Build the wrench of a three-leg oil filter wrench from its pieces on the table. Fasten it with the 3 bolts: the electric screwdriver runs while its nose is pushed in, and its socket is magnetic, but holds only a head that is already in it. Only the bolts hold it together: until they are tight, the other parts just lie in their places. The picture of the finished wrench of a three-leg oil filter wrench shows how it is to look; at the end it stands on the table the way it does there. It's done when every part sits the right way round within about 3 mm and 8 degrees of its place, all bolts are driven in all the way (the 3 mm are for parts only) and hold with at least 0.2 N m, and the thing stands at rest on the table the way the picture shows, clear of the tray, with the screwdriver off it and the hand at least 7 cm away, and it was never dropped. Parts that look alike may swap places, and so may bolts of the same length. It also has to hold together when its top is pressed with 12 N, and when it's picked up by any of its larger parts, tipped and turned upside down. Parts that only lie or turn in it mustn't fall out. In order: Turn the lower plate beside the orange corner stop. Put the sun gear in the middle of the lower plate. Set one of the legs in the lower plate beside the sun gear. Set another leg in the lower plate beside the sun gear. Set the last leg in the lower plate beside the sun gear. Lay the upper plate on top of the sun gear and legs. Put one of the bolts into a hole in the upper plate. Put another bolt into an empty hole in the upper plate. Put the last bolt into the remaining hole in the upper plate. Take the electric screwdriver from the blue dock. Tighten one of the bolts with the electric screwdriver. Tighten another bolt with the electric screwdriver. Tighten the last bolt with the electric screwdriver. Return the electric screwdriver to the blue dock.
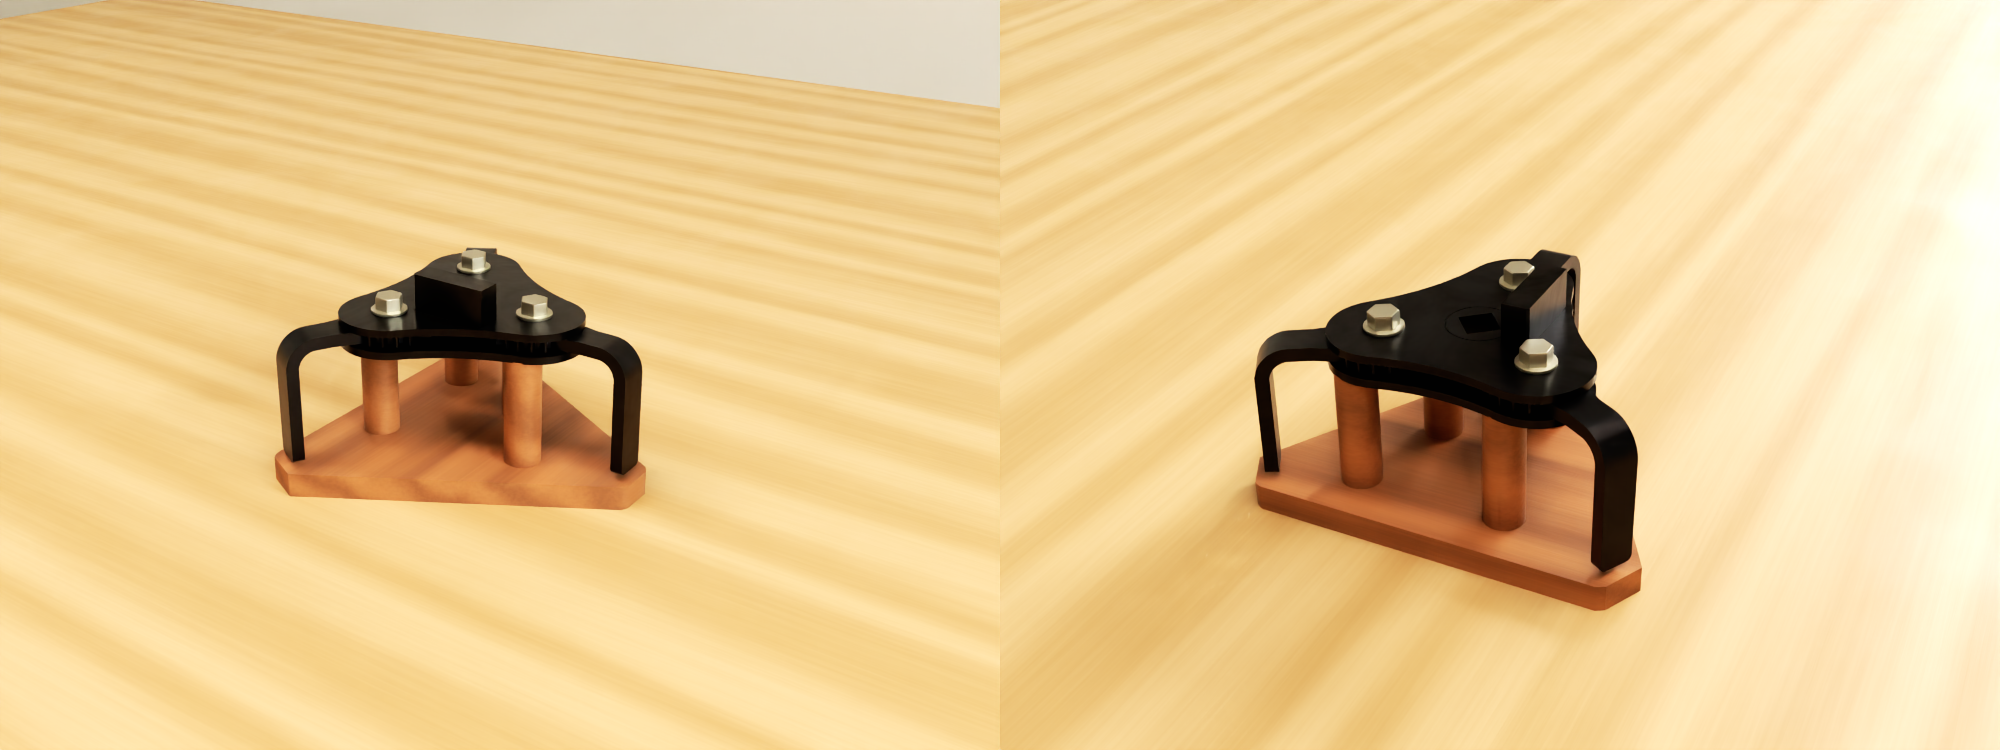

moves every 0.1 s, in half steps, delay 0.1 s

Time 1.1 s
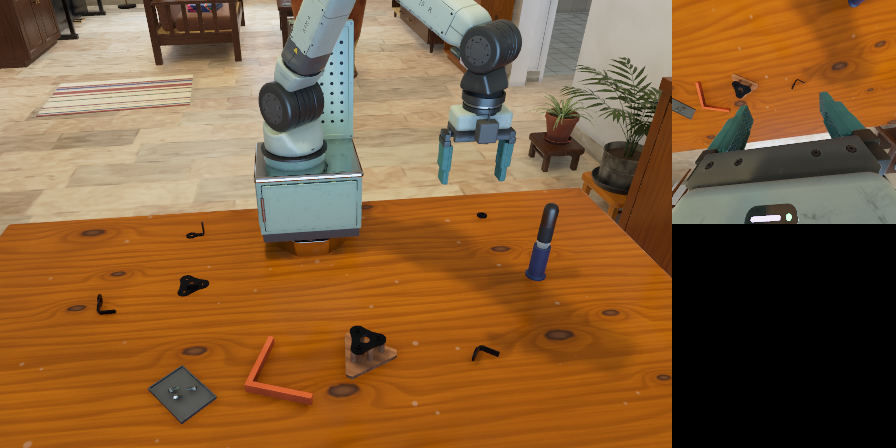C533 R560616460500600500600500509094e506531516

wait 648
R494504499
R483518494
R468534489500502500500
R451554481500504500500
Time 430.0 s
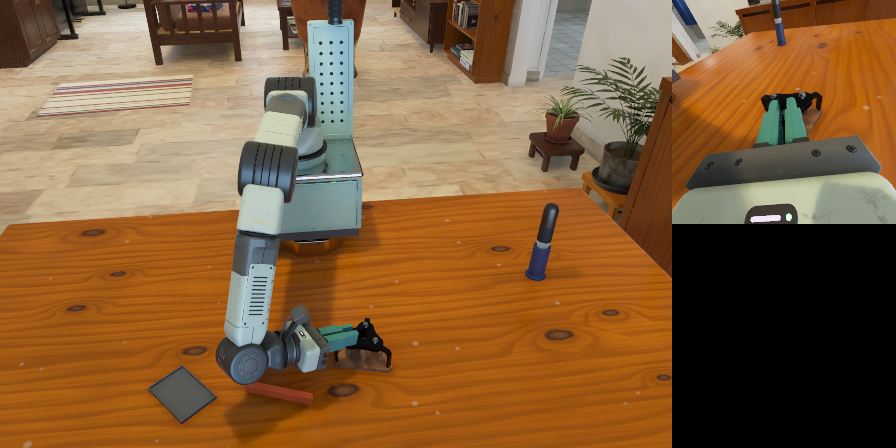C533 R507689438584524548550498413010e470609457

hold
hold
hold
hold
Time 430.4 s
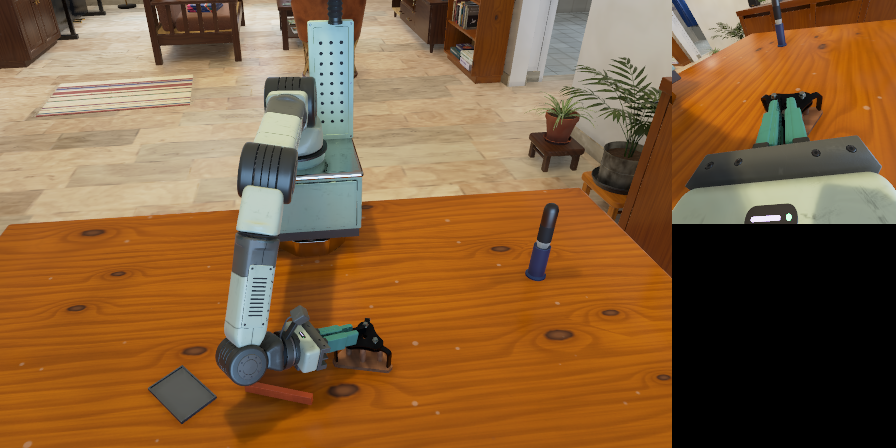C533 R506689438585524548550498413010e469609457

hold
Re431498507
hold
hold
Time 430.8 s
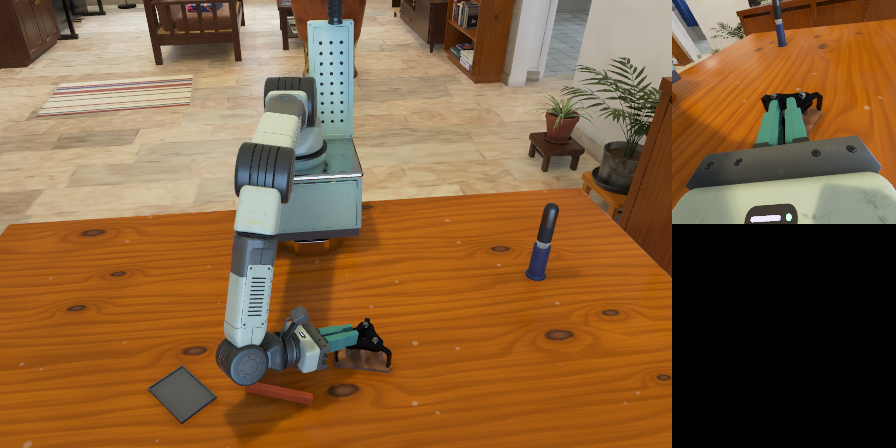C533 R507689438585524548550498413011e464609457

R500504498
hold
hold
R500500498
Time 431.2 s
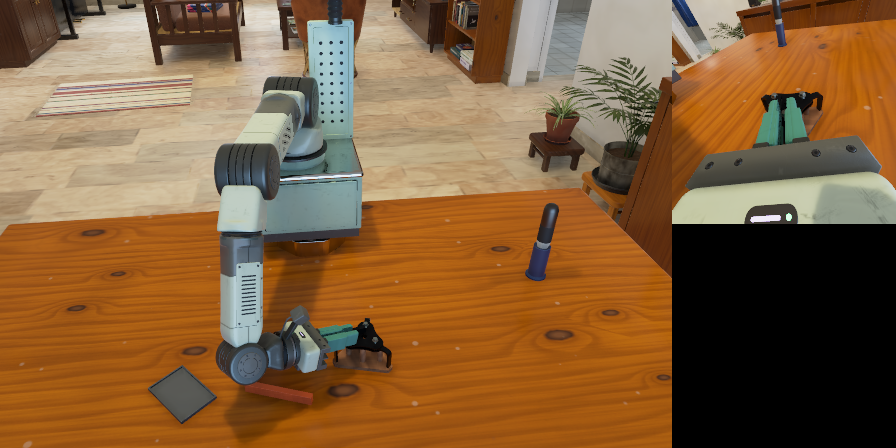C533 R506689438585524548550498413010e461609458

R500498498
R499498496
hold
R498502498
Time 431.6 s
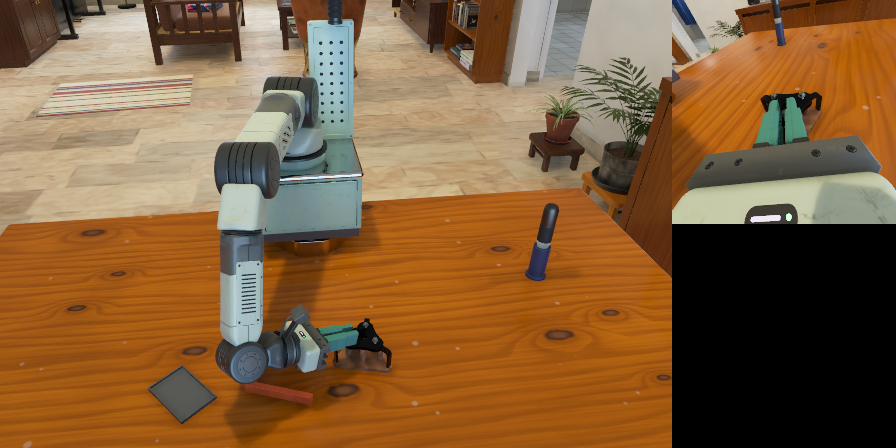C533 R507689438584525548550497413010e461608458

hold
R498504500
hold
hold
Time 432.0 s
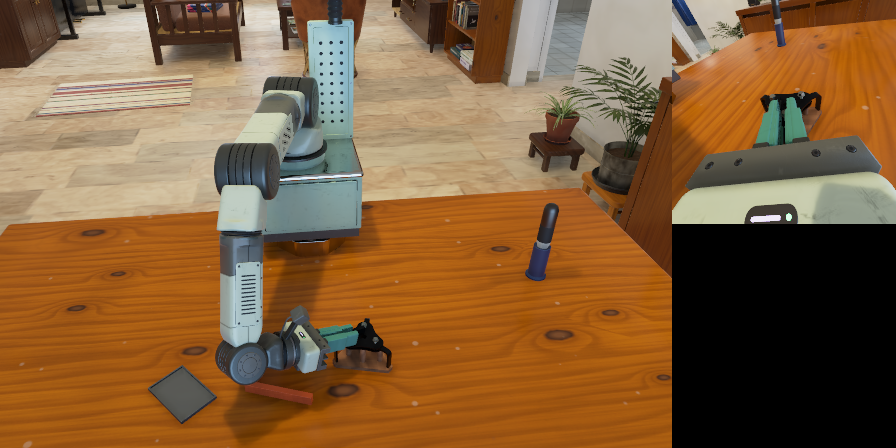C533 R506689438585524548550497413010e461609458

hold
Re487502501
hold
hold
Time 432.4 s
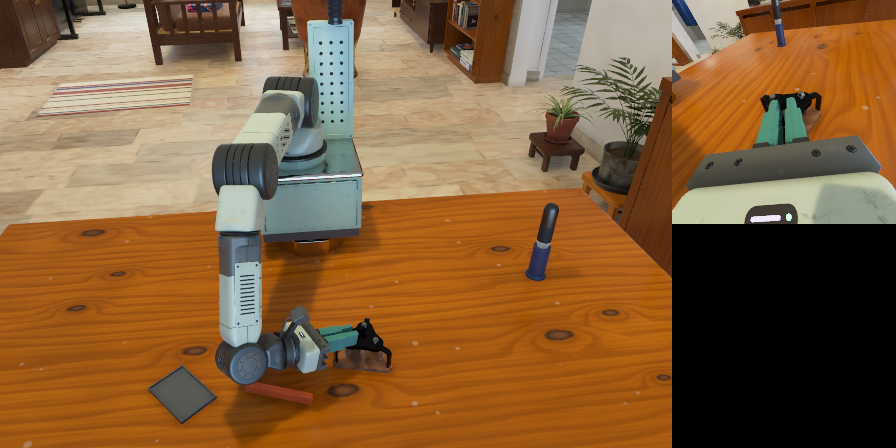C533 R506689438585524548550497413010e460609458

hold
R500504500
R500504500500500502514
R500504500500500502510
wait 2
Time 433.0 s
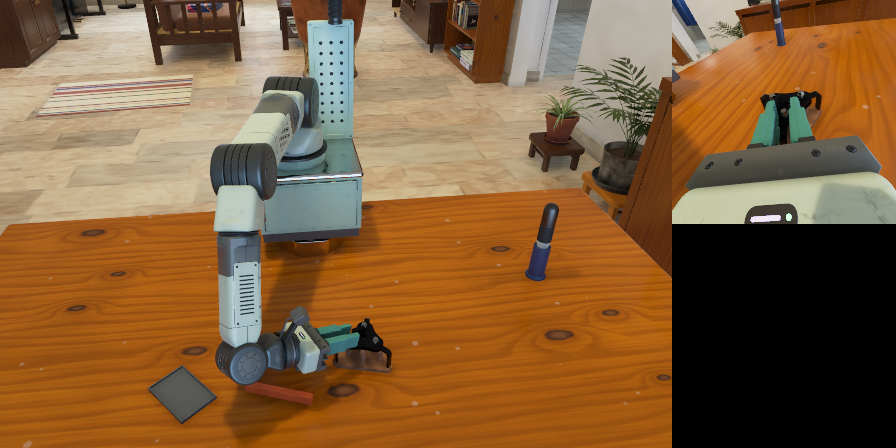C533 R506689438585524548550498413021e459609458

R493494496
R480480489
R471468485
R469466483
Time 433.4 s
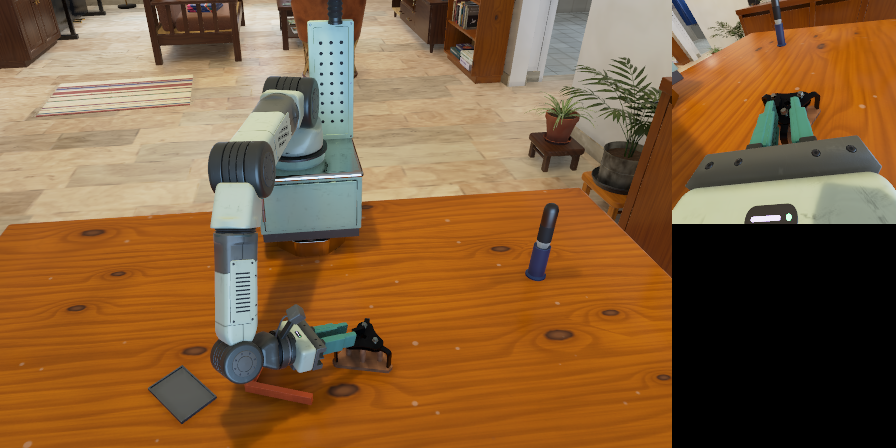C533 R505687437584525548550498413020e458608458

R478474487
R489488493
hold
hold
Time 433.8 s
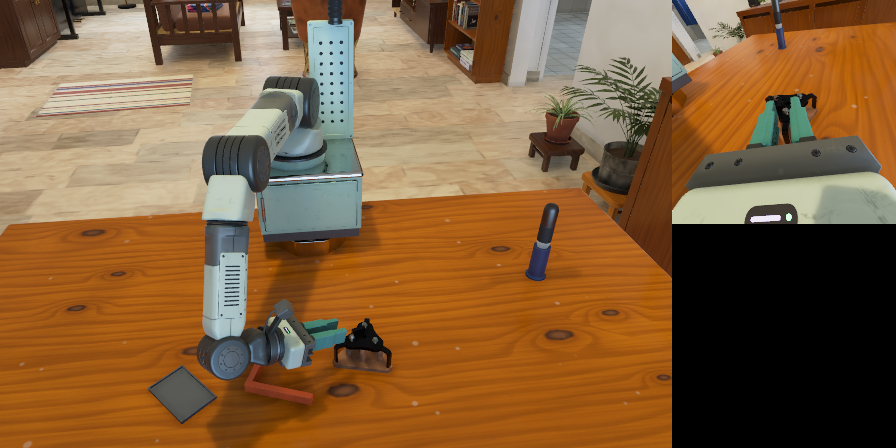C533 R500682434584525547550498413020e456605459

hold
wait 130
R500498500500500500539
R502488500
R503472503
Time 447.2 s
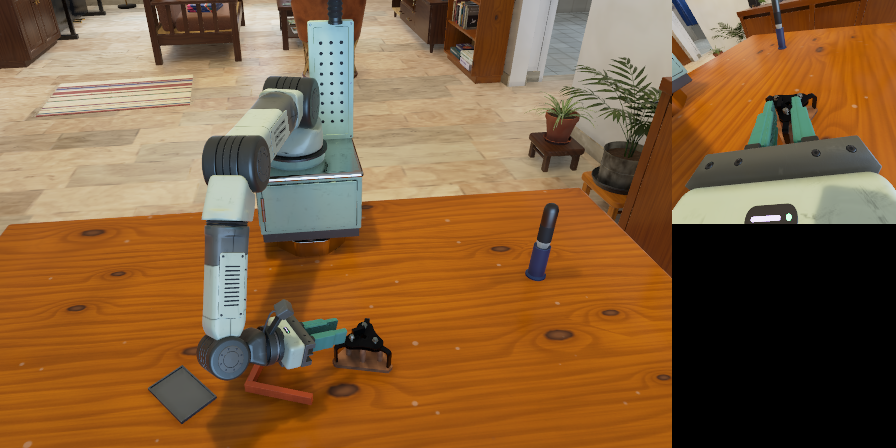C533 R500682434584525548550498413030e456605459

R522462513497500505500
R549460527491500512500
R573466541487500520500
R586468548486500524500
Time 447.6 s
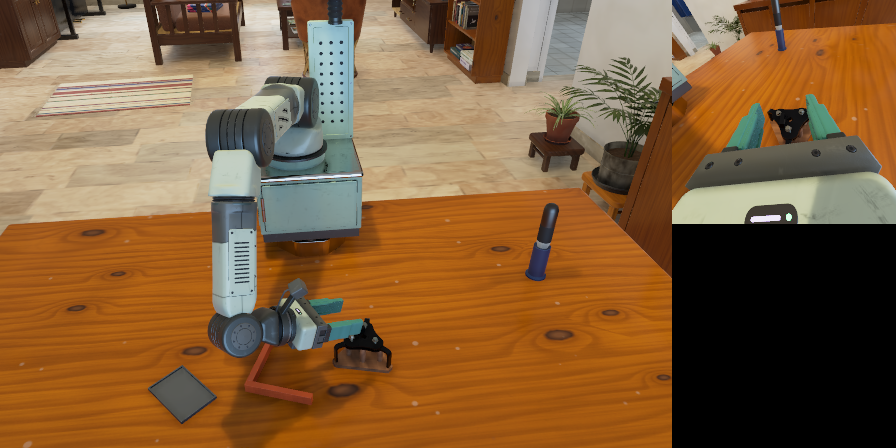C533 R507675438583531546550497413059e459594460

R587466550486500524500
R586464548486498524500
R584464547486498524500
R584464547486500524500
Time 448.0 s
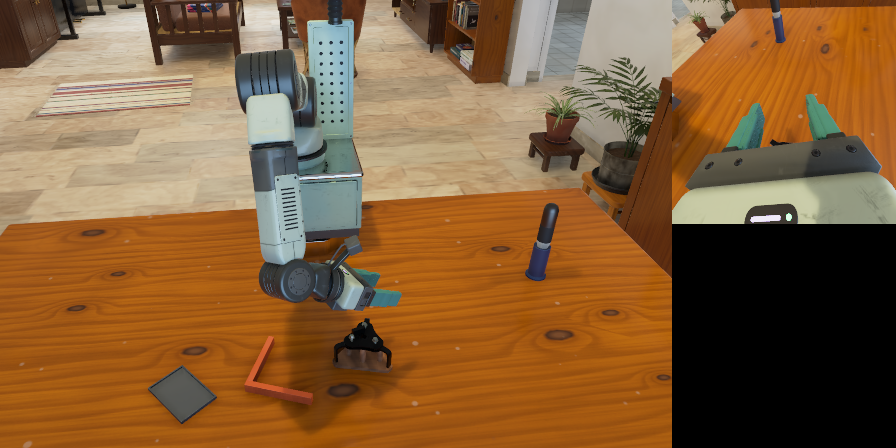C533 R525668448576550543550497414059e472572466

R589462551486500524500
R589466551486500524500
R589470551486498526500
R586472548486500524500
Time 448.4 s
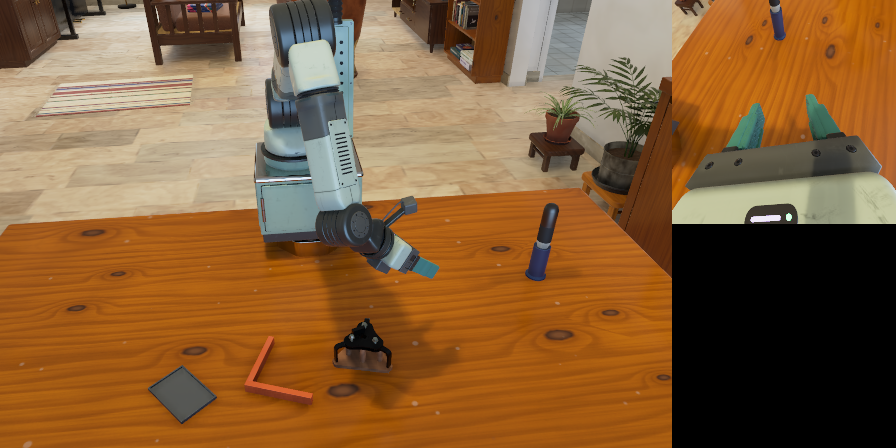C533 R541661458567564537551497414059e486555477

R586474548486500524500
R588476548486500524500
R589478551486498524500
R589480551486498526500
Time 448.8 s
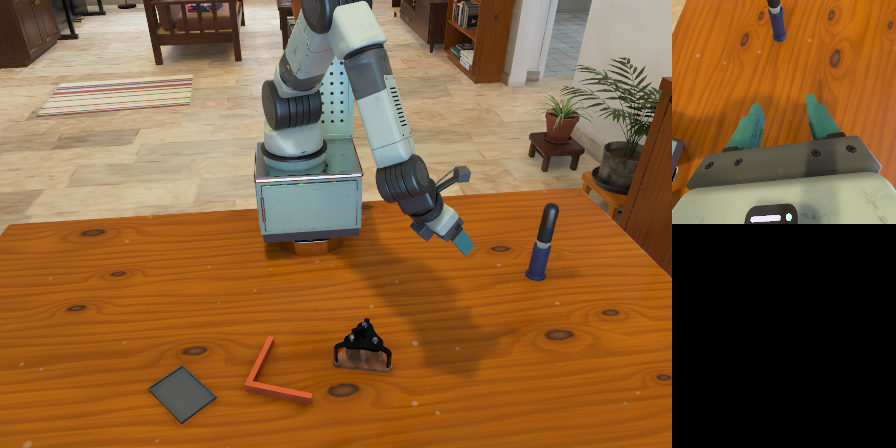C533 R562655469553580530552498414059e500545491

R587480550486500526500
R589480553485500523500
R589482551486500524500
R593482550486500524500
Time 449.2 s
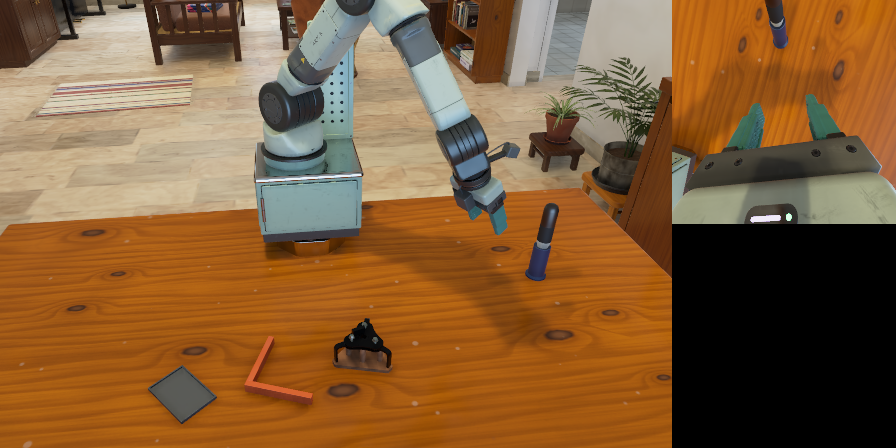C533 R578651479539589522553498415059e515540506

R589484549486500524500
R589486553486500524500
R592490557486500526500
R587496552484500525500
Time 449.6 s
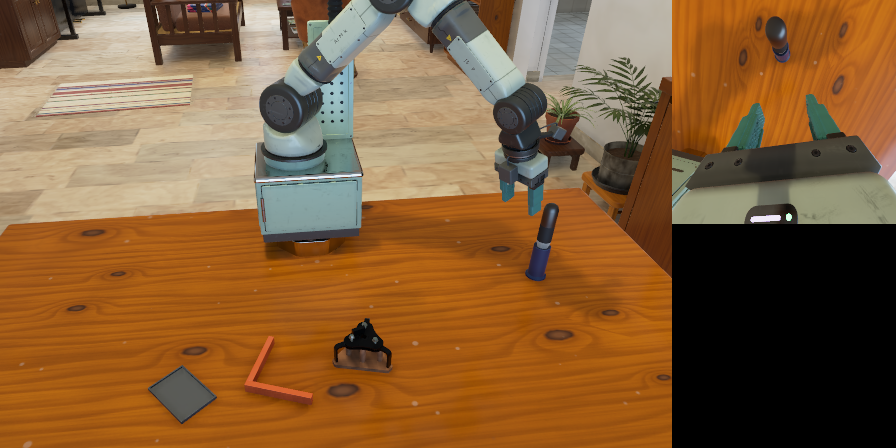C533 R598648490522597513554499416059e530544521

R587500550486498524500
R586500544486498524500
R566510533490500518500
R540528523493500511500
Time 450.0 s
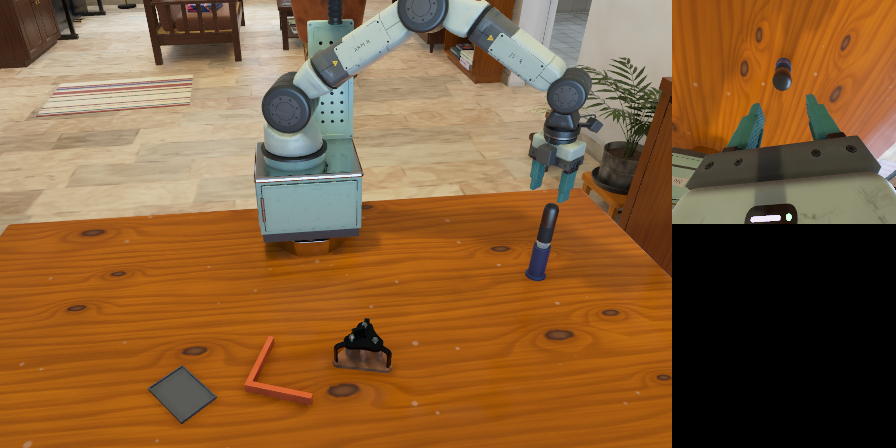C533 R618647501503600502555500416059e546556532

R516530510
hold
R502502500
R500500500500500500500
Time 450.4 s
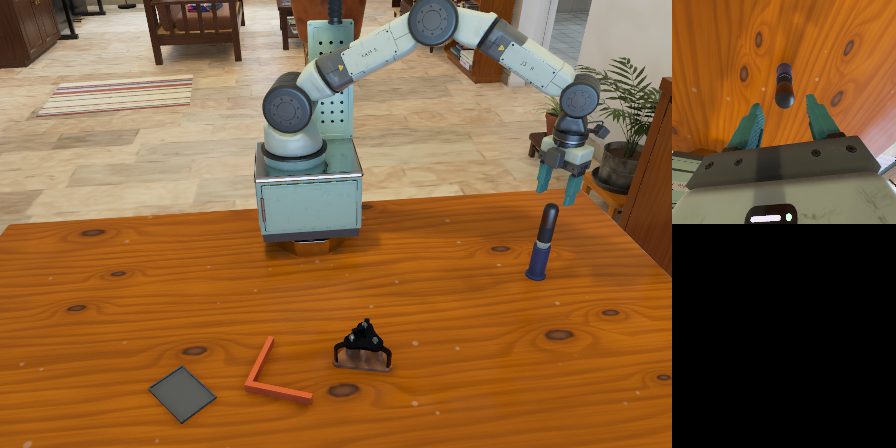C533 R621652503500600500554500416059e552563535

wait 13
R500500500500500500491
R500512500
R498528500
R496544499
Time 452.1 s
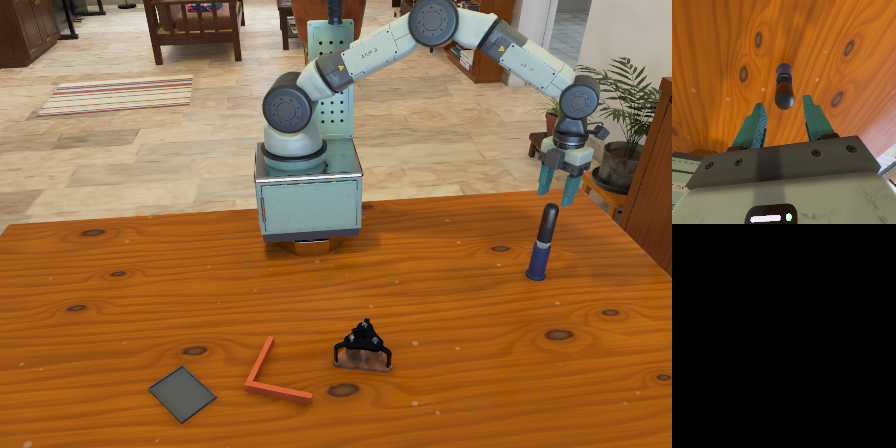C533 R621653503500600500554500416050e552564535

R498552498
R498558498
R500562500
R500554500
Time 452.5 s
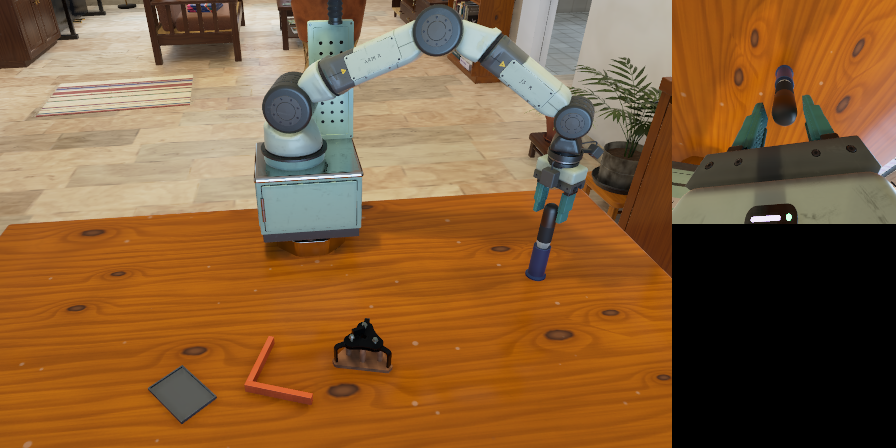C533 R620665503499600500554500416050e554568534

R500542500
R500530500
R500520500
R500512500
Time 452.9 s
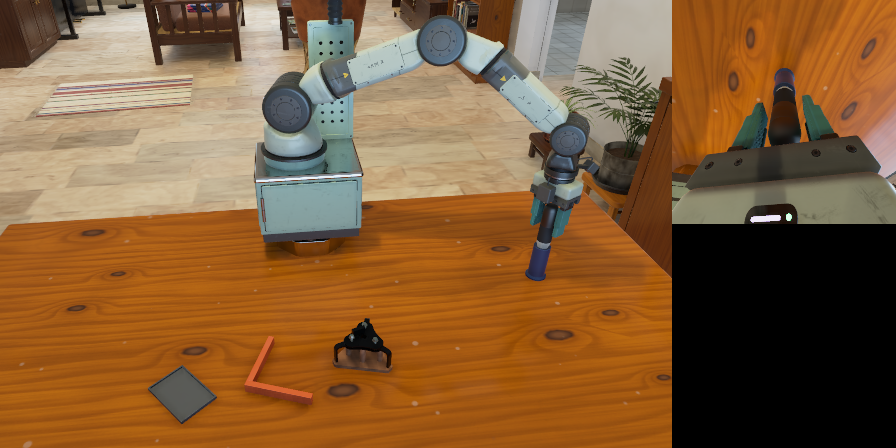C533 R621673503500600500554500416050e556573533

hold
hold
R500500500500500500460
R500500500500500500460
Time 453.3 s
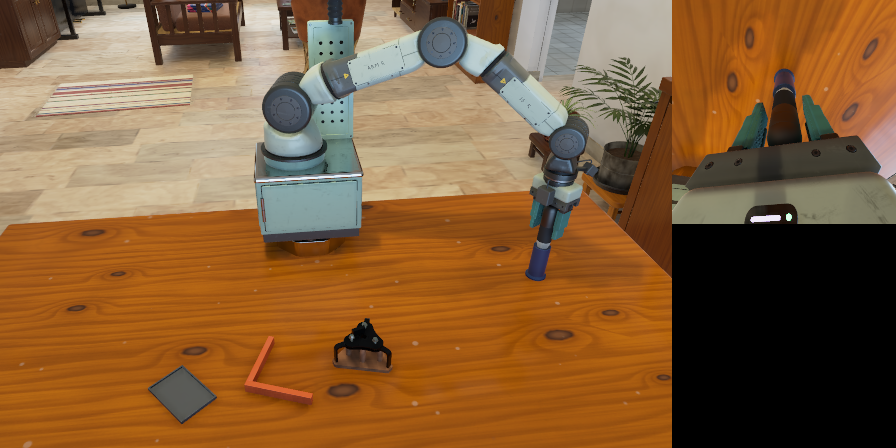C533 R620674503500600500554500416050e557574533

R500500500500500500460
R500500500500500500466
hold
hold
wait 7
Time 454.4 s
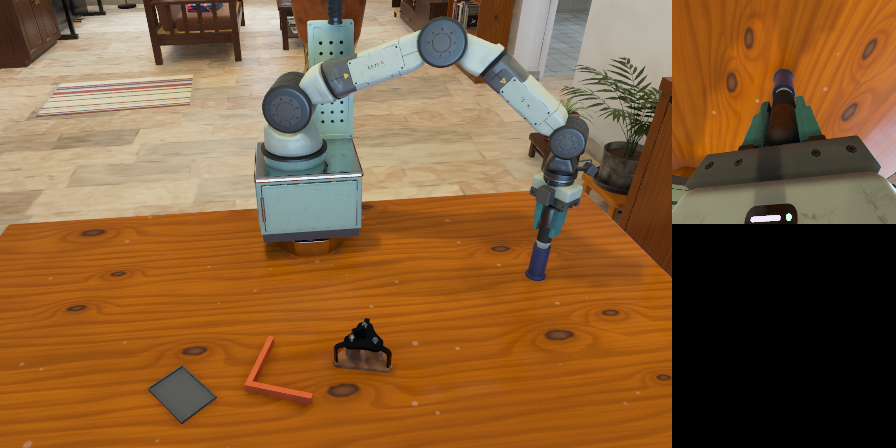C533 R621674503500600500554500416033e557574533

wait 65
R498488502
R498470500
R498438500
R498410500
R498394500e474448517
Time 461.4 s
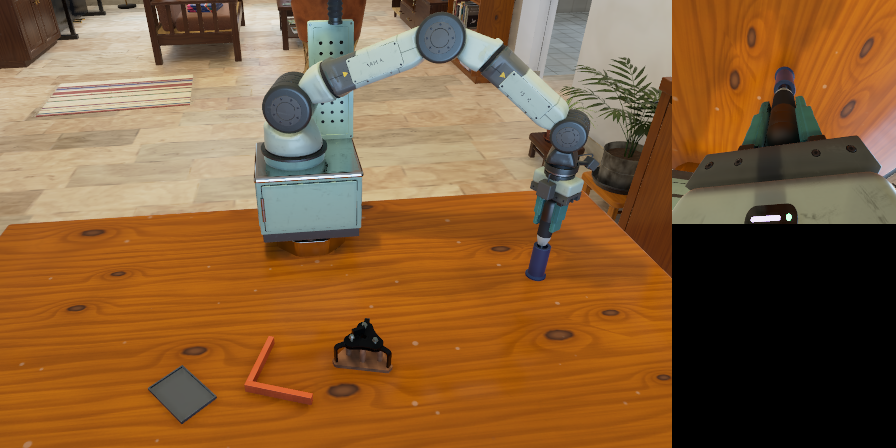C533 R620670503499600500554500416033e555571533

R494392499
R474408486
R445438469
R421466458
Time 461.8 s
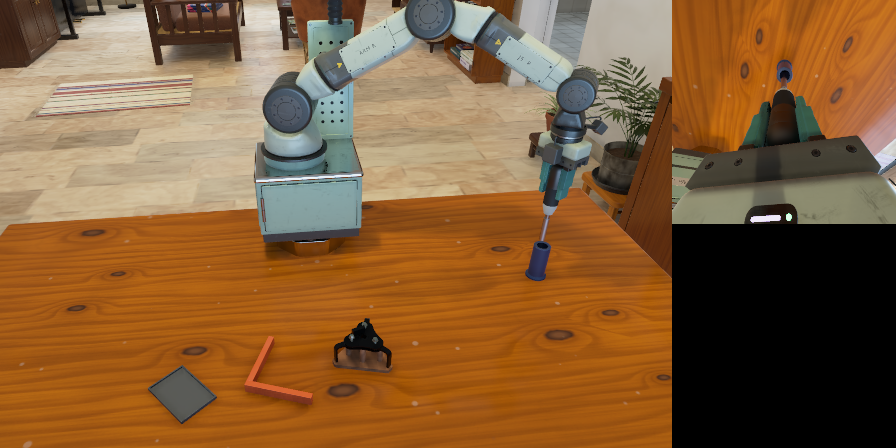C533 R618647502500600500554500416033e549559536

R412476454
R405484450
R407488450
R405492450
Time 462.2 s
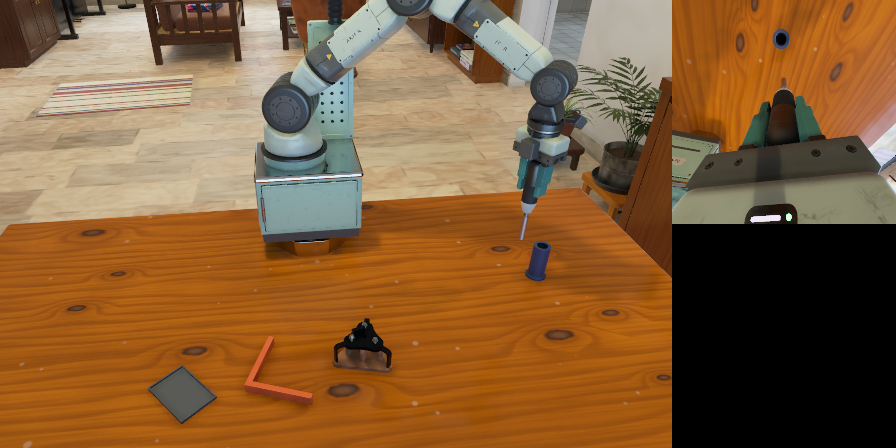C533 R603642494500600500554500416033e538547533

R408492453
R407494450
R409496451
R407498450
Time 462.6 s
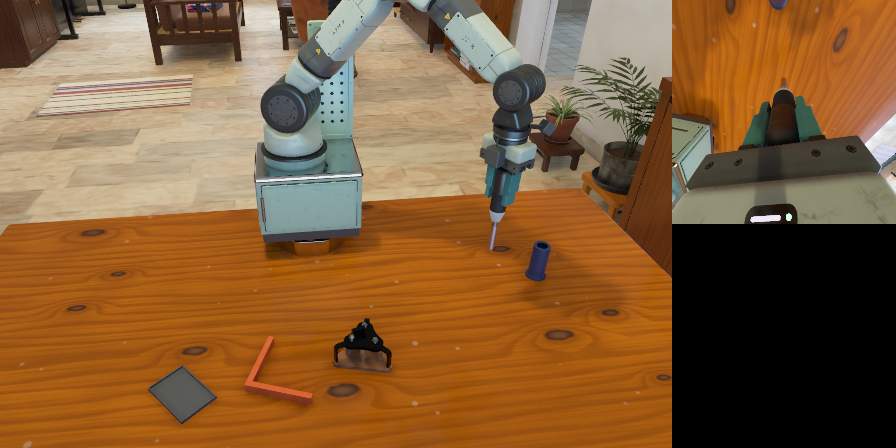C533 R583640483500600500554500416033e528539529

R410498453
R408500453
R405502448
R407506448
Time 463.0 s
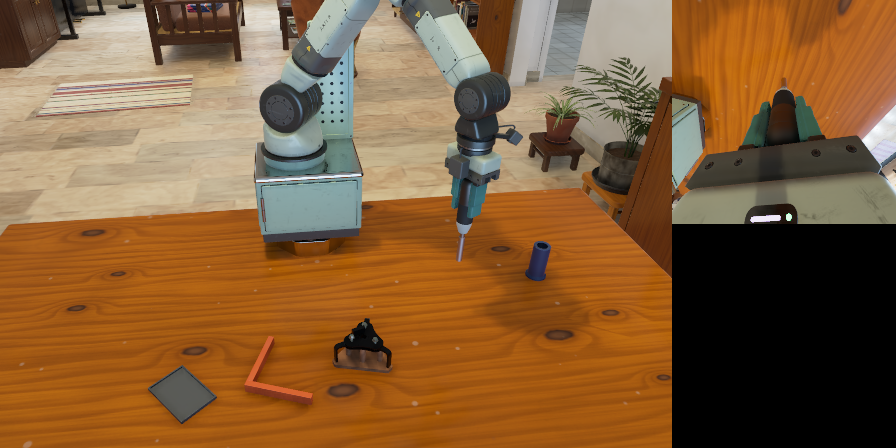C533 R561640472500600500554500416033e519535524

R405510448
R408514453
R410518453
R412520452
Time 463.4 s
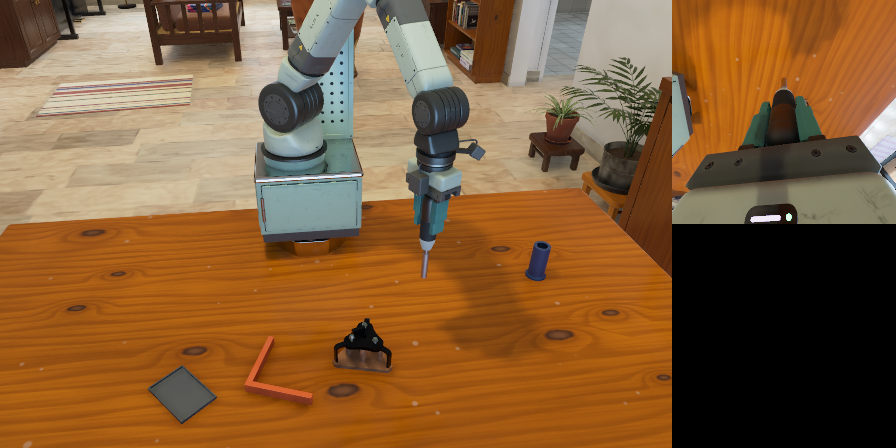C533 R541643461500600500554500416033e512533518

R409520451500500502500
R409520451
R414522454
R434528465
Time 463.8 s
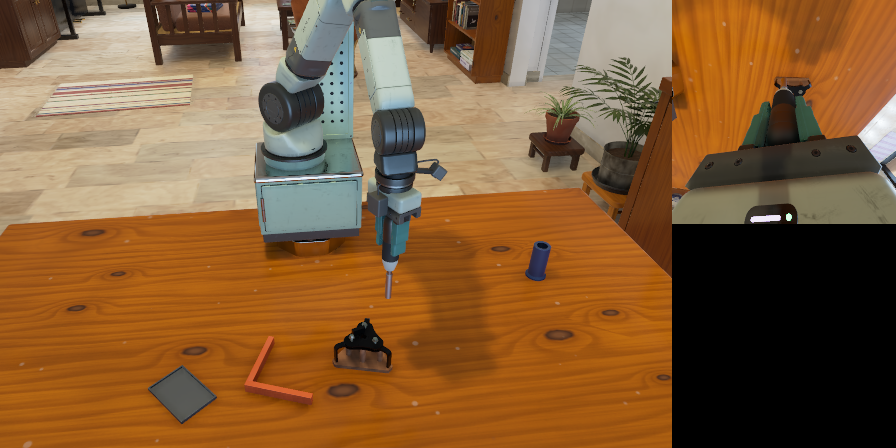C533 R522647451499600500555501416033e507535510

R463534481
R489528495
R498512500
hold
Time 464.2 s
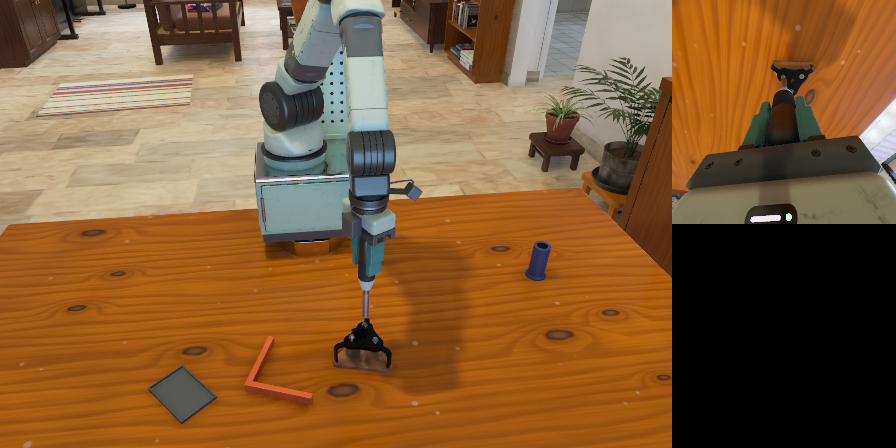C533 R513654446499600500555501416033e505538503

hold
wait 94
R500500500
R500506502
R499514504
